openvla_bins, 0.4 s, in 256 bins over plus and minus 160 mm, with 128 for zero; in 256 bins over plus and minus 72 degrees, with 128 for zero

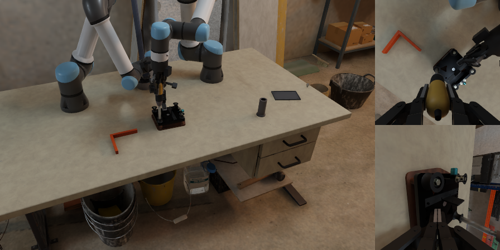R -122 -99 1663, 23 96 -15, 24 -20 -95, 0. L -131 -169 1475, -8 79 61, 44 -52 73, 34. Camera 1715, 1 -81 -59

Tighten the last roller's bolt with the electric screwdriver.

128 128 128 128 128 128 0 122 96 122 128 128 128 73
